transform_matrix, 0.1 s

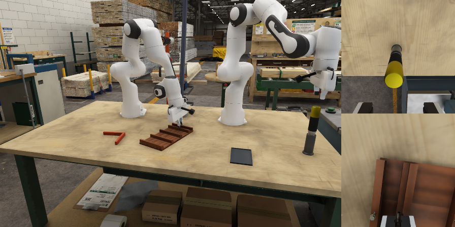R 281 55 49, 5 20 -98, 97 -23 0, 6. L 415 721 289, 0 0 -100, -100 0 0, 60. Camera 1548 340 538, -92 -25 -31, -25 97 -2
right matrix: 0.226 0.973 0.045 0.281 0.952 -0.230 0.201 0.055 0.206 -0.002 -0.979 0.049; gripper: 0.006
left matrix: -0.003 -1.000 0.001 0.415 -1.000 0.003 0.001 0.721 -0.001 0.000 -1.000 0.289; gripper: 0.060

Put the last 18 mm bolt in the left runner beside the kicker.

right matrix: 0.225 0.973 0.046 0.281 0.952 -0.230 0.201 0.054 0.206 -0.002 -0.979 0.046; gripper: 0.000
left matrix: -0.003 -1.000 0.000 0.415 -1.000 0.003 0.001 0.721 -0.001 0.000 -1.000 0.289
